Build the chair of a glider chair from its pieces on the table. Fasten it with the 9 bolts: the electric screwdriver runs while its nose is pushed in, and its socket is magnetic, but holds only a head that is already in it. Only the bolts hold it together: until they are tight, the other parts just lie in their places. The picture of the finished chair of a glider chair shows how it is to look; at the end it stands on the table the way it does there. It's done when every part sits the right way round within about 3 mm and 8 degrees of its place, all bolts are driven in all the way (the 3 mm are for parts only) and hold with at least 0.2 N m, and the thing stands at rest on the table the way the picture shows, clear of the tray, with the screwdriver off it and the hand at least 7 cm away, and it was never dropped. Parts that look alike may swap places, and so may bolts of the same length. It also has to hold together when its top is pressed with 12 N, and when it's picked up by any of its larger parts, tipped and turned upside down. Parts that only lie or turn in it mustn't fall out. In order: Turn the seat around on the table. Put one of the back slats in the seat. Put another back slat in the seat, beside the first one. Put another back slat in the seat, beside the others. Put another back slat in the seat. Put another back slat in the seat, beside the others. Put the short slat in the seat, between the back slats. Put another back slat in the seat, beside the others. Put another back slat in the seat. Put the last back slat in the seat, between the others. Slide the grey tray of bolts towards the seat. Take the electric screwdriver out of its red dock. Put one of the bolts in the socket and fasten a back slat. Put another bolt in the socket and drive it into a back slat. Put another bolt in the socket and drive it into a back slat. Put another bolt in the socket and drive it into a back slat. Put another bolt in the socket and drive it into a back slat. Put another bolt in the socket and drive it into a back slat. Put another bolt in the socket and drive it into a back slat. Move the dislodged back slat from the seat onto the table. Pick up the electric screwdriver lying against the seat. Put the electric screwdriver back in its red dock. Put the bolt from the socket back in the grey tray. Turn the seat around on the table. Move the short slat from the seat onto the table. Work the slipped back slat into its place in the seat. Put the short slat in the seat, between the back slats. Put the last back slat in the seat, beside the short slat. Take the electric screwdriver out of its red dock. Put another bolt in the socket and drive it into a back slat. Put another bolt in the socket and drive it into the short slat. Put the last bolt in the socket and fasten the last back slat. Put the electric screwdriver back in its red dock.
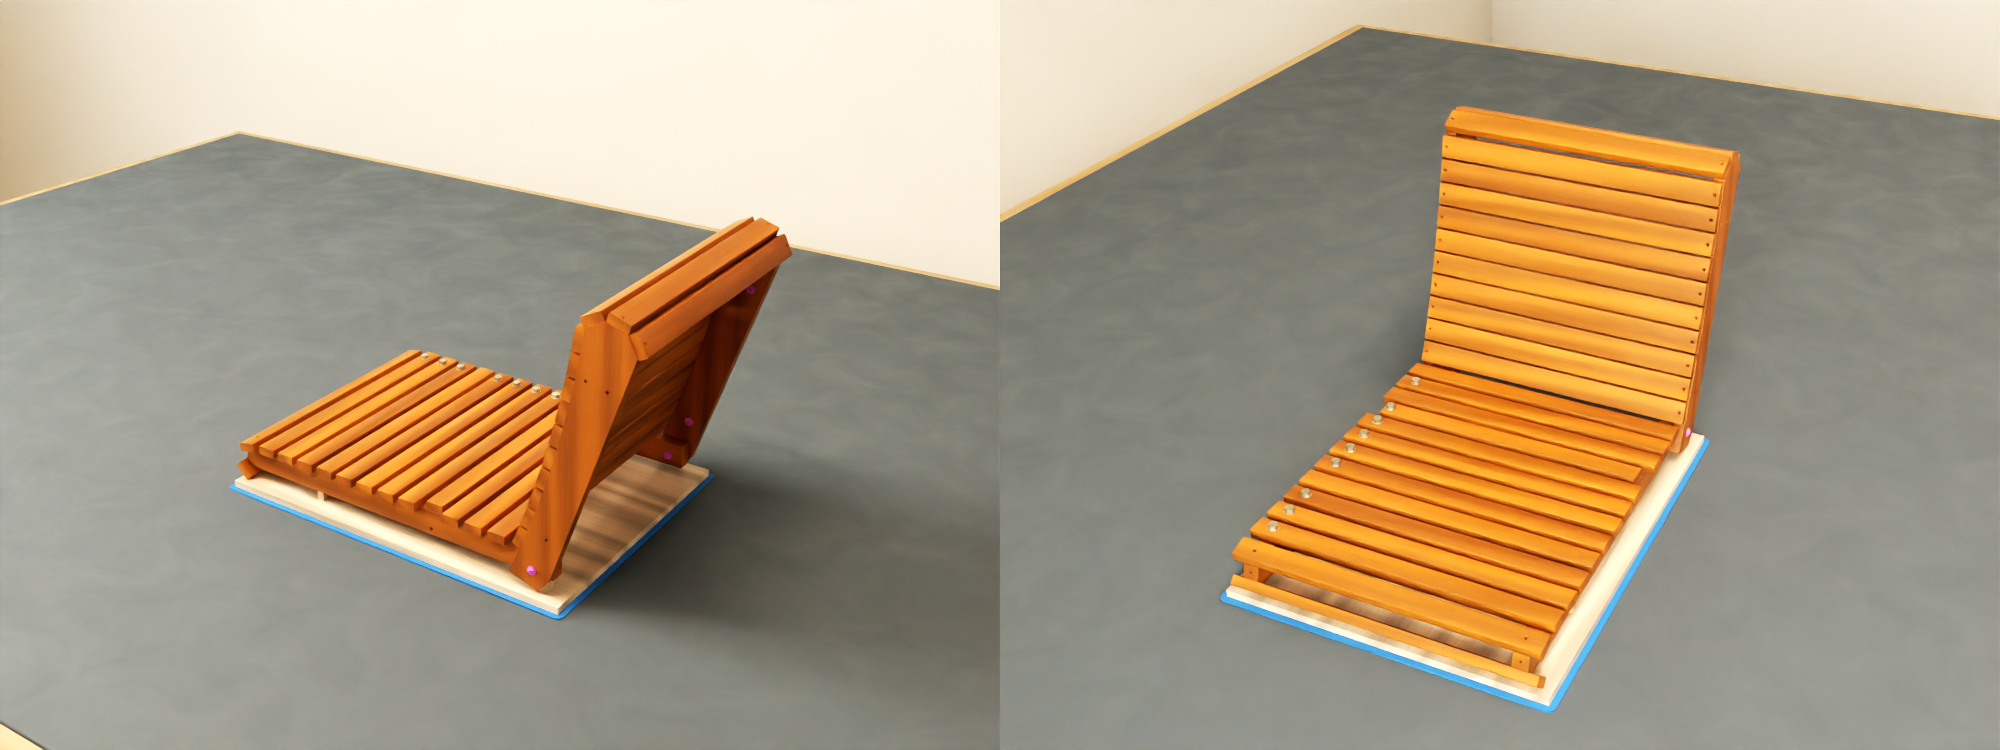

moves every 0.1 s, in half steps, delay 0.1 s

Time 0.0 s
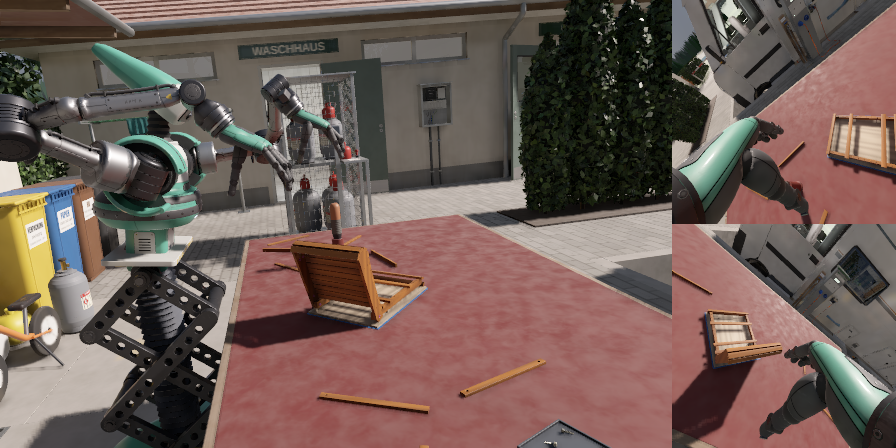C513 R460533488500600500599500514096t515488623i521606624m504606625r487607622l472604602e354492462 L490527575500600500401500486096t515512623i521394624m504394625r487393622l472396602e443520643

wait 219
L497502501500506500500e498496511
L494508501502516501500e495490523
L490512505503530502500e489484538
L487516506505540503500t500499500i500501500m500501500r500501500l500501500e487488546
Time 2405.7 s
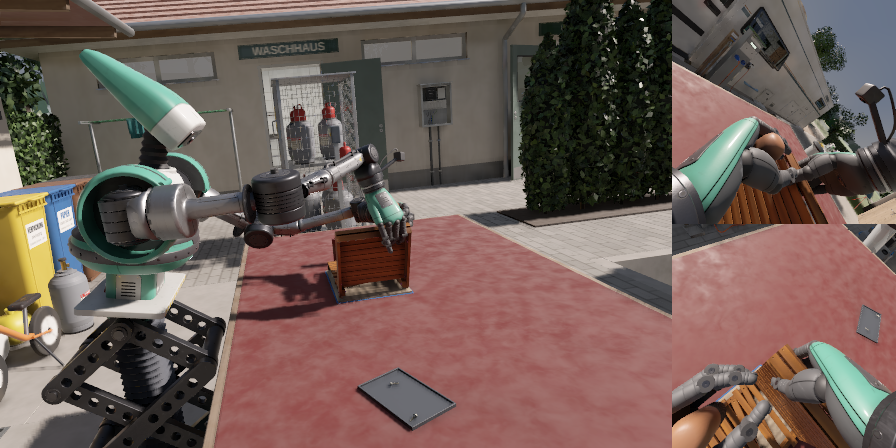C513 R532580539499588547547542422000t525547624i520569622m502553627r488553620l472603603e472535466 L536569550491501400400502509020t515472625i521437626m504437625r487437621l472435609e432583608

Rm503481490r500501500 L460504517
Rt497541473m503483490 L466504516
Rt497542474m503481490 L470500516
Rt497542473r501497499 L474502519
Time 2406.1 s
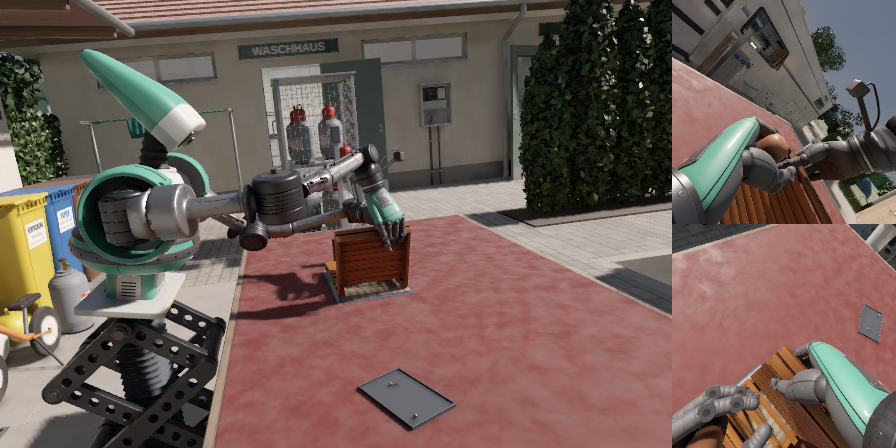C513 R531580540498588547548543423000t525546624i520568623m503552627r487555621l472603603e472535467 L530569553490500400400502510018t515471625i521437626m504437625r487437621l473434609e428586611

Rr501495498 L475500524e475502527
L480502527
Rt498544472 L484502532
Ri500491498m503484491 L489502528
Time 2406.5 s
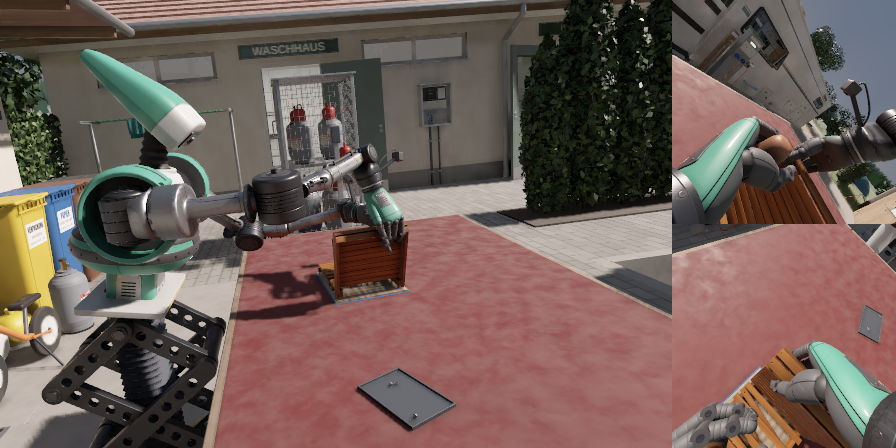C513 R531580541497588547549542423000t523544625i520564622m502550626r487556621l472603603e472535467 L526569557490500401401501510017t515469624i521437626m504437625r487437621l473434609e424586615

hold
L496502507
Rt499543472m502484491r500500501
Rt499544472m502482490r500501501
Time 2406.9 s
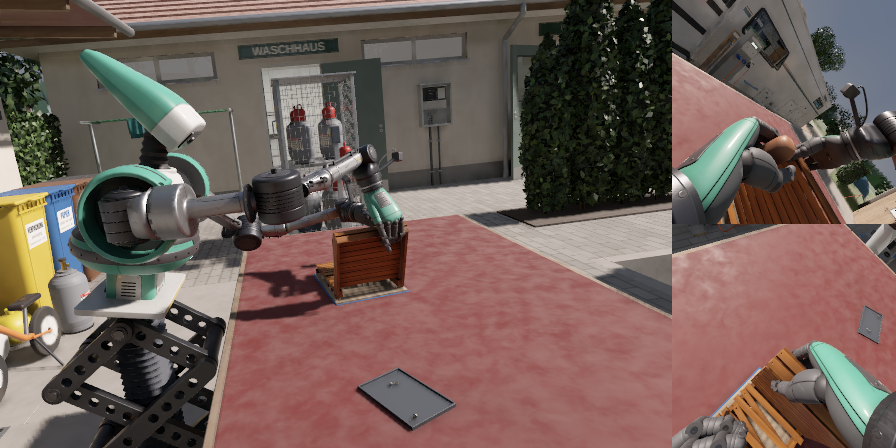C513 R531580541497589546549542423000t523544625i520564622m504552627r488552619l472603603e472535467 L524570560490499401401501510017t515469624i521437626m504437625r487437621l474433609e422586617

Rt500544472m502481490r500502501
Rr500503501 L498498496
hold
Rr500500499
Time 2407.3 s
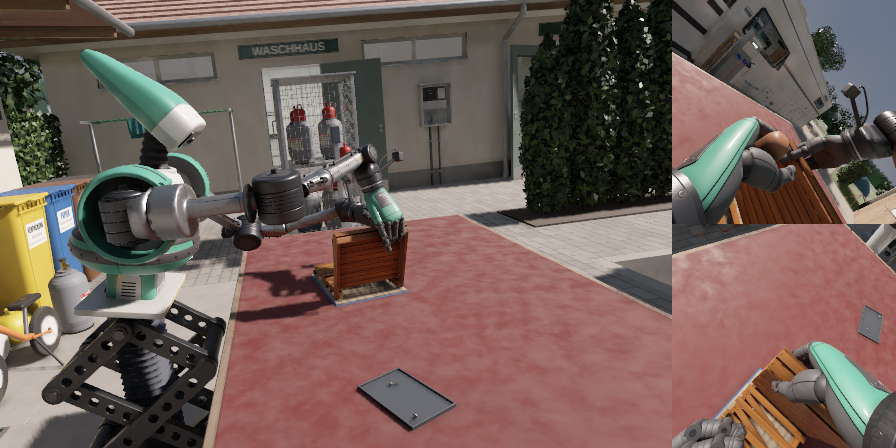C513 R531580540498588547549542423000t521544625i520565622m503553627r488554621l472603603e472535467 L524570561490500401401501510017t515469624i521437626m504437625r487437621l473434609e422586617

Rr500498499
Rt500543472m502483490r500497499
Rt500544472m503480489r500497499
Rr500499500
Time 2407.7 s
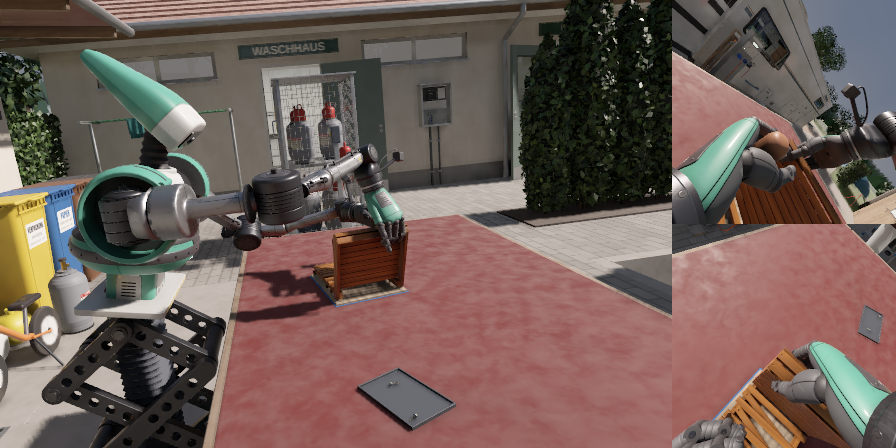C513 R531580540497588547549543424000t522545625i520564622m503554628r488554620l472603603e472535467 L524570561490500400400500510017t515469624i521437626m504437625r487437621l473435609e422586617

Rm502480490r500501501
Rt501542472m502484491r500502501
Rt501543472m503481490r500502500
hold
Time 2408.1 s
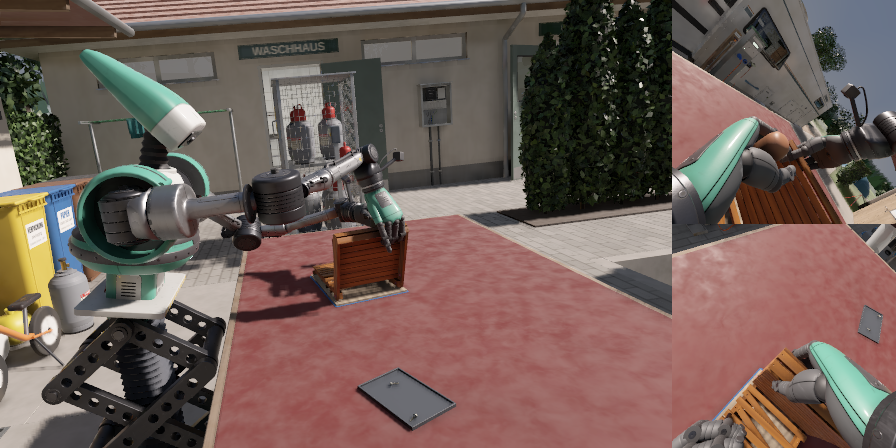C513 R531580540497588547548542423001t522544625i520566622m504554627r488554621l472603603e472535467 L524570561490499400400500510017t515469624i521437626m504437625r487437621l473435609e422586617

Rm500479489r500499500
Rm501480490r501497499
hold
Rr500499500 L499498504
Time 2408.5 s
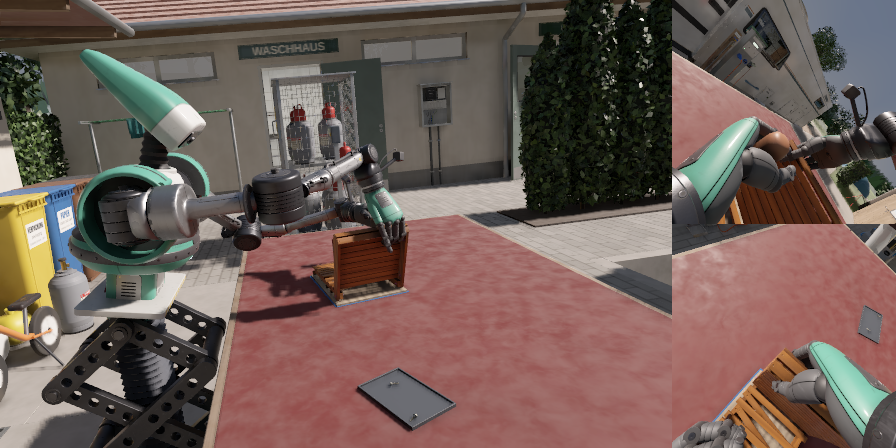C513 R532580540498588547548542423000t521544625i520565622m503553627r488554621l472603603e472535467 L524570560490499400400500510017t515469624i521437626m504437625r487437621l473435609e422586617

L499498516
Rt501543473m502480490 L500498529
Rr500502501 L503500535
Rr500503501 L509500534
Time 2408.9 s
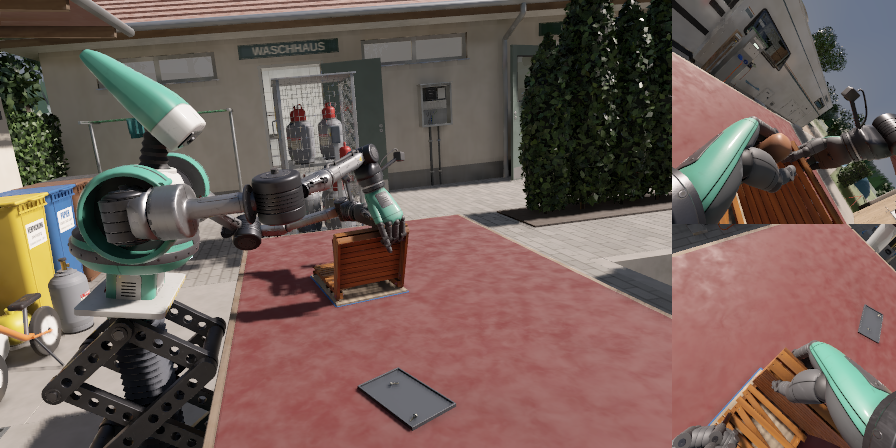C513 R532580540497588547548543423000t522545624i520565622m503554627r488553621l472603603e472535467 L524570563490499400400500510017t515469624i521437626m504437625r487437621l473435609e421586618

L514498533
Rr500501500 L519498529500500500500
Rr500498499 L523498527
Rt500544472r500497499 L525498524
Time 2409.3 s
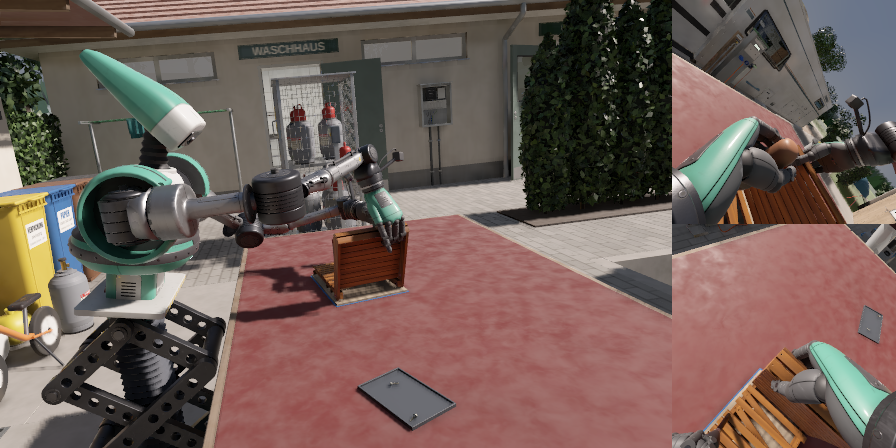C513 R531580540498588547549542423000t523544625i520565622m504553627r488556621l472603603e472535467 L527570569490499401401500510019t515471625i521437626m504437625r487437621l472434610e424584617

Rr500497499 L527498520
Rr500499500 L527498518
Rr500502500 L520500510
Rt498543473r500503501
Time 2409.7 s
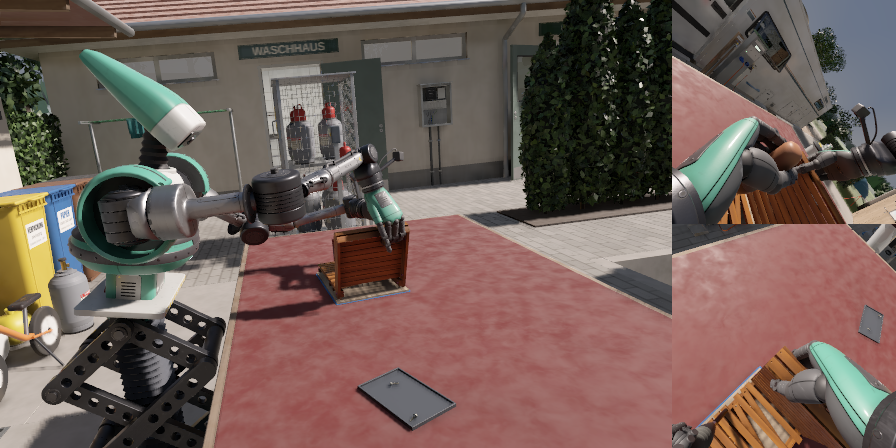C513 R531580541497588547549543424000t524545624i520565622m504552627r488553620l472603603e472535467 L531569572490499401401500510023t515475625i521437626m504437625r487437621l472433610e429581615

Rr500502500
Rr500497499
hold
hold
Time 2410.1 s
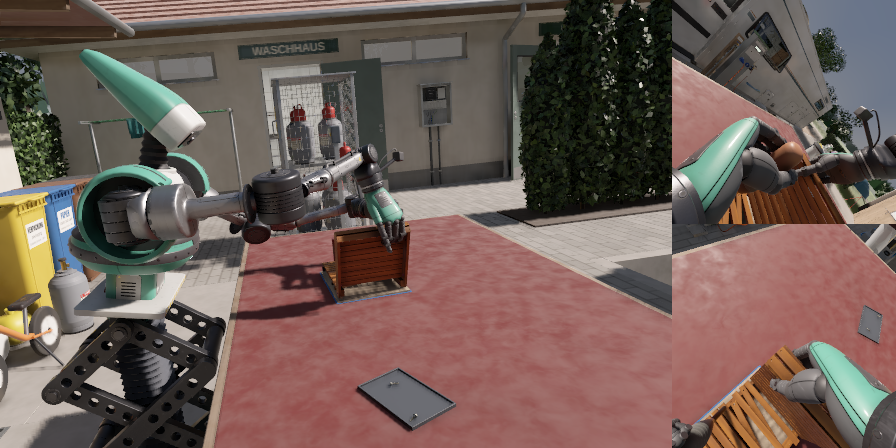C513 R531580540498588547549542423000t525545624i520565622m504551627r488555621l472603603e472535467 L533569573490499400400500510023t515475625i521437626m504437625r487435622l473432610e430581615

Rr500501500
Rr500503501
hold
Rr500499500
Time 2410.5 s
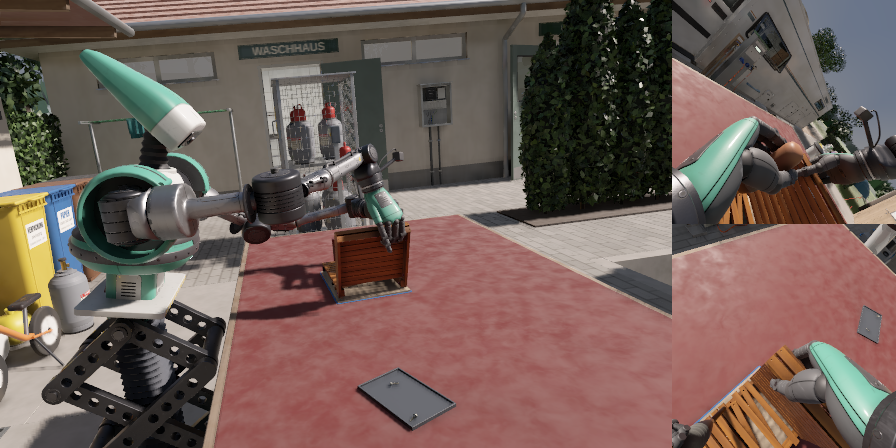C513 R531580540498588547548542423000t525545624i520565622m504552627r488553620l472603603e472535467 L533570573490499400400501510023t515475625i521437626m504437625r487435622l473432610e430581615

Rm501484491
hold
Rm501481490r500501500
Rt498542473m501483491r500502501 Lm500501500
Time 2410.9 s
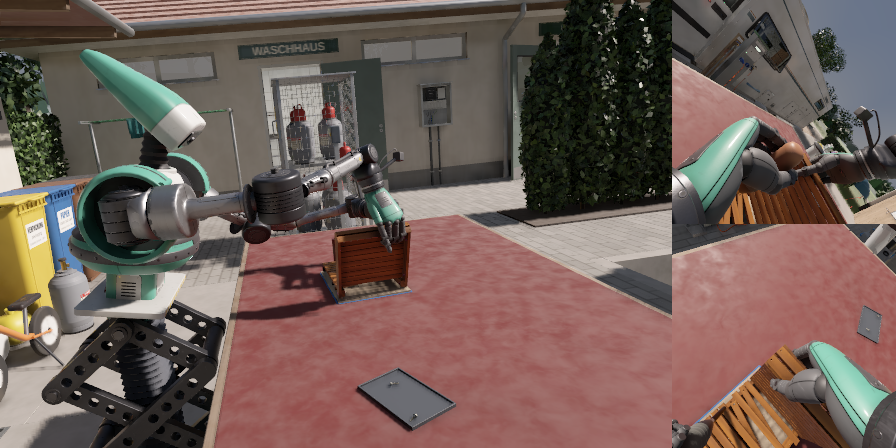C513 R531580540498588547548542423000t525545624i520566622m505553627r488553620l472603603e472535467 L533570573490499400400501510023t515475625i521437626m504437625r487434622l473432610e430581615

Rt498541472m501485491
Rt498542473m501481491r500499500
Rm503482491r500500499
Rm503484492r501498499
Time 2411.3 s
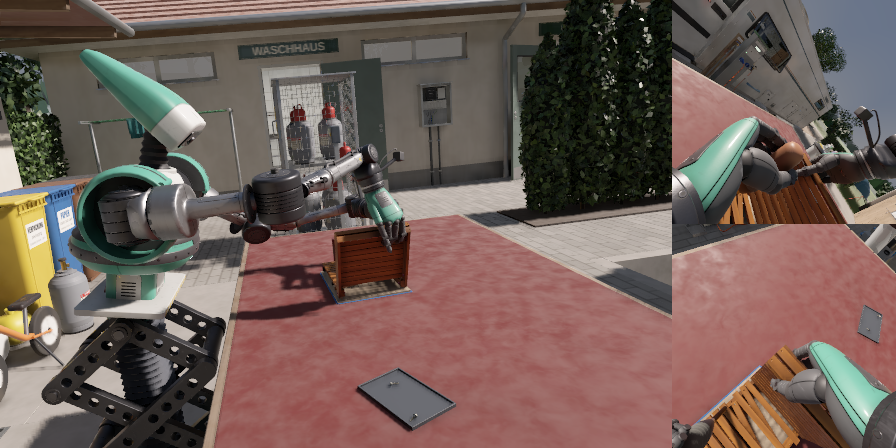C513 R532580540498588547548542423000t525545624i520567623m502551625r487556621l472603603e472535467 L533570573490499400400501510023t515475625i521437626m504437626r487434623l472432610e430581615

Rm502483491
Rr500498499
hold
Rr500499500
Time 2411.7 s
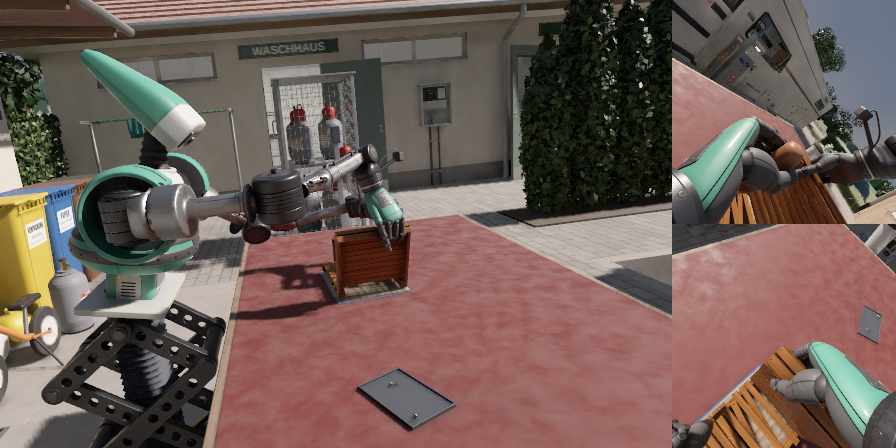C513 R531580540498588547548542423000t525545624i520566622m504552627r488554620l472603603e472535467 L533569573490499400400501510023t515475625i521437626m504437626r487434622l472432610e430581615

hold
hold
Rr500502501
L499498502
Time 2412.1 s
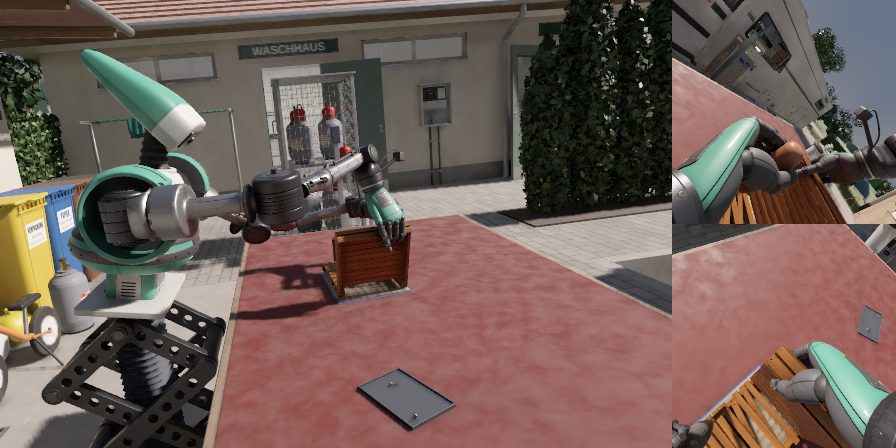C513 R532580540498588547548542423000t525545624i520566622m504552627r488553620l472603603e472535467 L533570573490499400400501510022t515475625i521437626m504437626r487434622l473432610e430581615

Rm501484491
Rm502482491
Rm501481490
Rm501482491
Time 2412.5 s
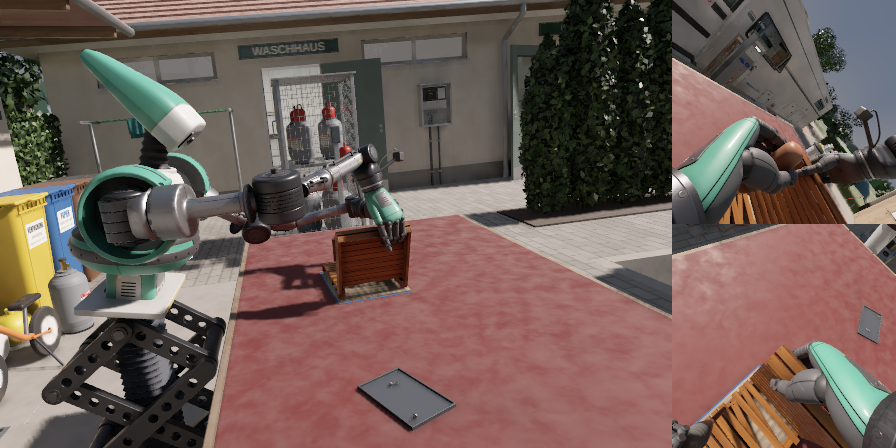C513 R531580540498588547548542423000t525545624i520567622m504553627r488554621l472603603e472535467 L533570573490499400400501510022t515474625i521437626m504437626r487435622l472432610e430581615

hold
Rm502481490
hold
Rr500499500
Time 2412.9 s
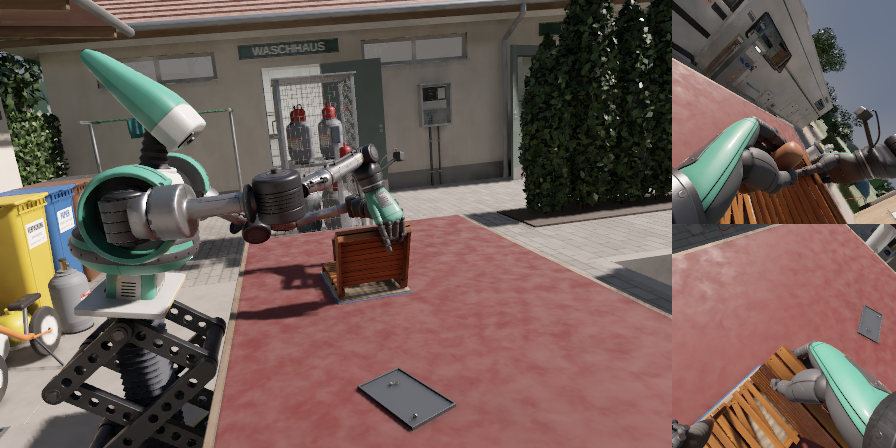C513 R532580540498588547548542423000t524546624i520566622m503553627r488554621l472603603e472535467 L533569573490499400400501510023t515475625i521437626m504437626r487434622l472432610e430581615

hold
hold
Rm502484491r500502500
Rm502482490
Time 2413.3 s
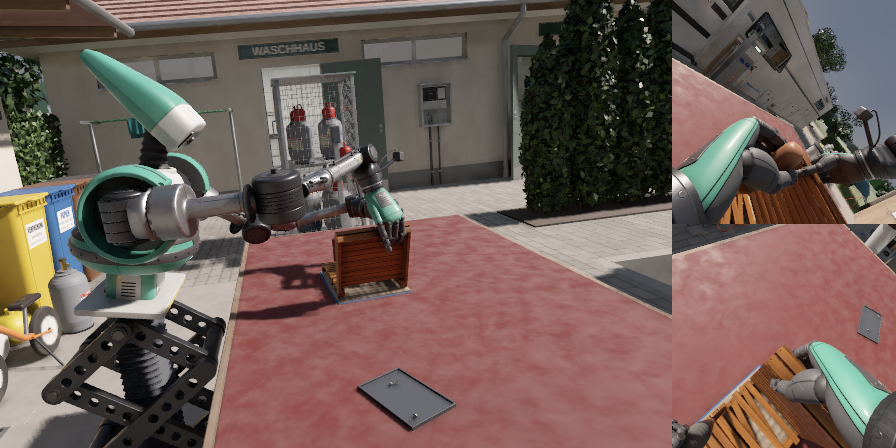C513 R531580540498588547548542423000t525546624i520566622m503552627r488554621l472603603e472535467 L533569573490499400400501510023t515475625i521437626m504437626r487434622l472432610e430581615

hold
Rr500497499
Rr500496498
hold
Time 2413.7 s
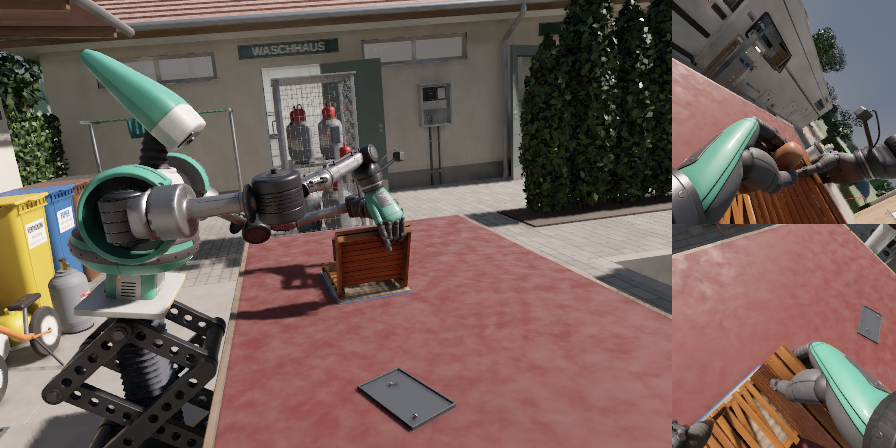C513 R531580540498588547548542423000t525546624i520566622m504552627r488555621l472603603e472535467 L533569573490499400400501510023t515475625i521437626m504437626r487434622l472432610e430581615

Rm501482491r501500500
Rr500500501
hold
hold
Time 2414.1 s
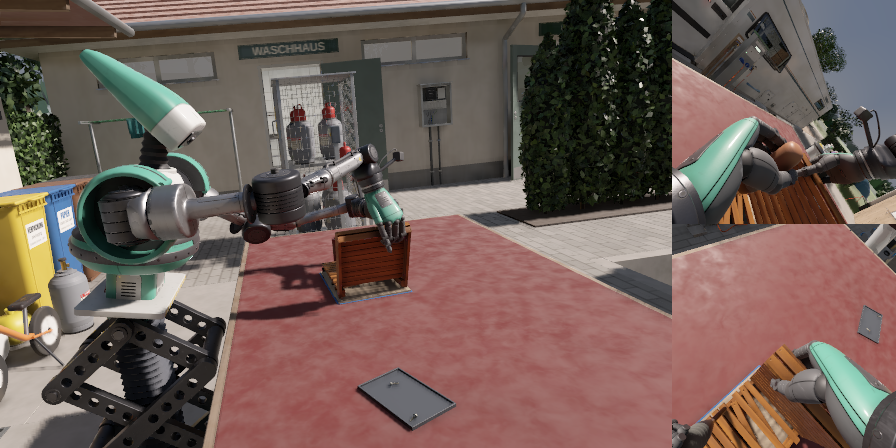C513 R532580540498588547548542423000t524545624i520566622m504552626r488553620l472603603e472535467 L533569573490499400400501510022t515475625i521437626m504437626r487434622l472432610e430581615

Rt498543473r500504501
Rr500505501
Rr500503501
Rr500496499
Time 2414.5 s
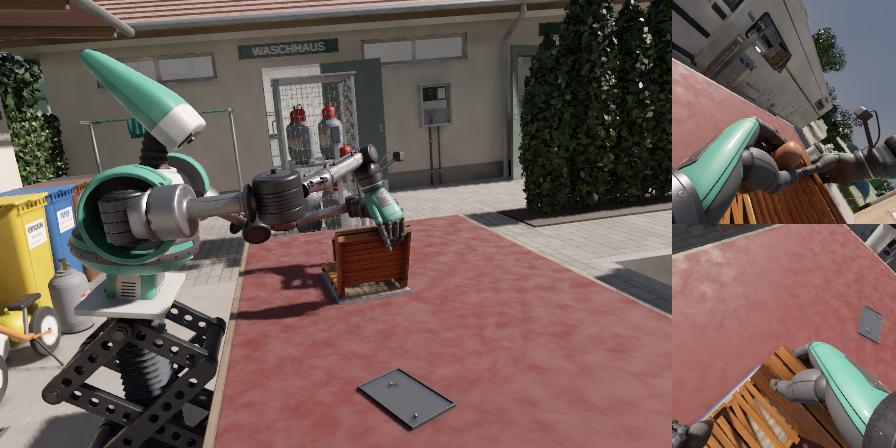C513 R532580540498588547548542423000t525546624i520566622m504552627r488555621l472603603e472535467 L533569573490499400400501510022t515475625i521437626m504437626r487434622l472432610e430581615

Rt498542473m502484491r500495498
Rm502481490r500497499
Rm502482491r500503501
Rt498543473r501501500
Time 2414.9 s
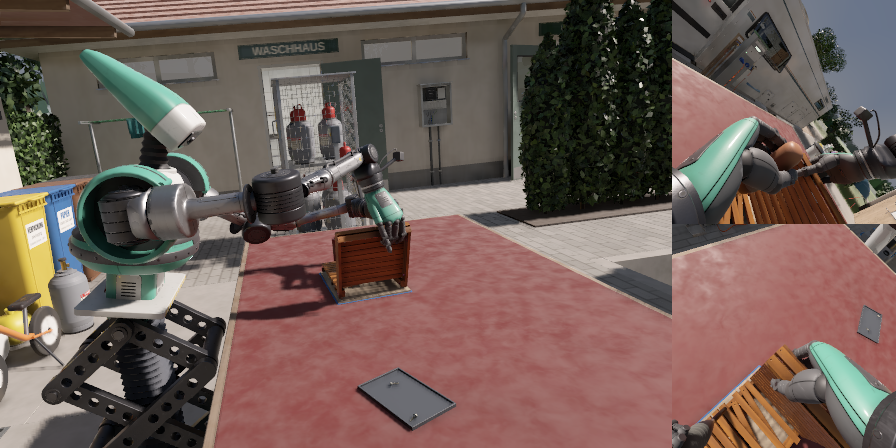C513 R531580540498588547548542423000t525545624i520567623m502551626r487553620l472603603e472535467 L533569573490499400400501510022t515474625i521437626m504437626r487434622l472432610e430581615

hold
Rm502482490r500498499
Rr500497499
hold
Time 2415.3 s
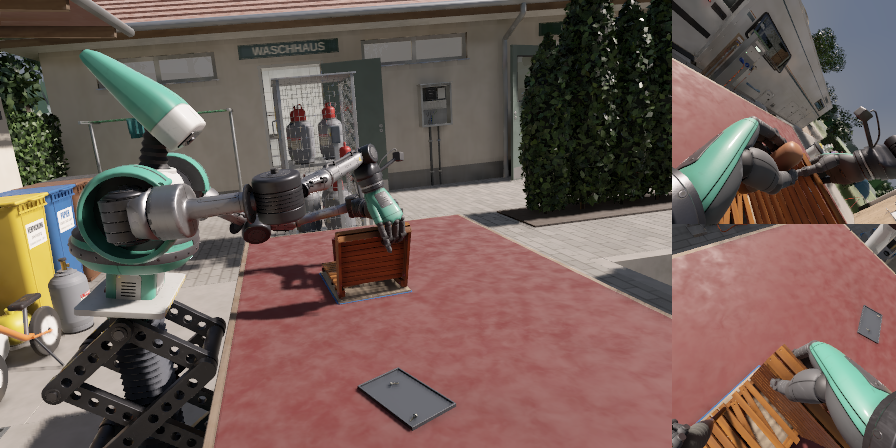C513 R531580540498588547548542423000t525545624i520566622m504552627r488554620l472603603e472535467 L533569573490499400400501510022t515475625i521437626m504437626r487434622l472432610e430581615

Rr500499500
Rr500501501
Rr500502501
Rt498542473m502484491r500503501
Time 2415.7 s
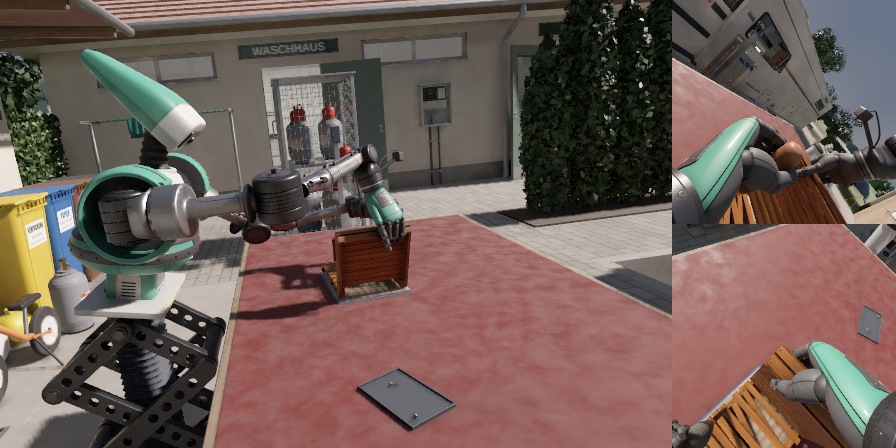C513 R532580540498588547548542423000t524545624i520566622m503552627r488552620l472603603e472535467 L533569573490499400400501510023t515475625i521437626m504437626r487434622l472432610e430581615

Rt498542473m503481490
Rr500501500
Rr500498499
hold
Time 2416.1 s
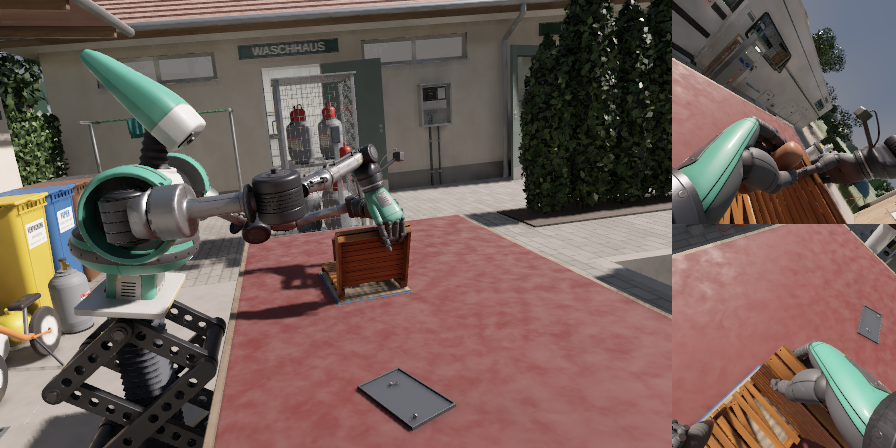C513 R532580540498588547548542423000t524546624i520566622m503552627r488555621l472603603e472535467 L533569573490499400400501510022t515475625i521437626m504437626r487434622l473432610e430581615

Rr500498499
Rm503482491
hold
hold
